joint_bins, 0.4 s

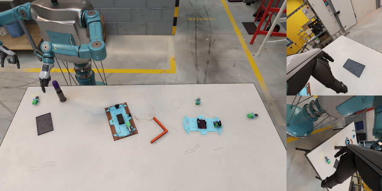R joints 17 73 -8 131 94 -67 -78, 393 -270 210, 52 0 -85, -28 95 -17, 58, tips 15 -3 124, 15 96 126, 6 43 74. L joints 94 33 -87 118 45 -91 102, 513 92 244, 11 -14 -98, -96 -26 -7, 60, tips 15 5 124, 15 -98 126, 6 -44 74. Torso joints 297. Base. Camera 1179 867 1148, -62 -16 -77, -25 97 -1

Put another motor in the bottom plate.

128 129 129 128 129 128 128 153 128 128 128 128 128 128 128 128 128 105 117 129 148 82 145 180 160 128 128 128 128 128 128 128 128 128 127 128 128 128
